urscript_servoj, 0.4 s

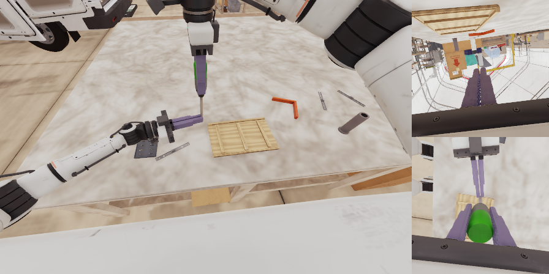R joints 100 9 -81 67 -84 103 -33, 520 -31 294, 0 0 -100, 100 4 0, 38. L joints 43 38 -69 85 -21 32 -109, 517 -22 144, 26 -96 -7, 97 26 0, 3. Torso joints 361. Base. Camera 141 -8 558, 56 -6 -82, -11 -99 0
servoj([1.7474, 0.1621, -1.4216, 1.1707, -1.4741, 1.8007, -0.5710]) # right
rq_move(179) # right
servoj([0.7519, 0.6616, -1.2065, 1.4782, -0.3673, 0.5517, -1.8974]) # left
rq_move(250) # left
set_torso([0.361])
set_base([0.000, 0.000, 0.0000])

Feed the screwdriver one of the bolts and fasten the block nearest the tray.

servoj([1.7483, 0.1619, -1.4213, 1.1709, -1.4737, 1.8016, -0.5701]) # right
rq_move(199) # right
servoj([0.7483, 0.6618, -1.2045, 1.4783, -0.3662, 0.5514, -1.8998]) # left
rq_move(236) # left
set_base([0.000, 0.000, 0.0002])
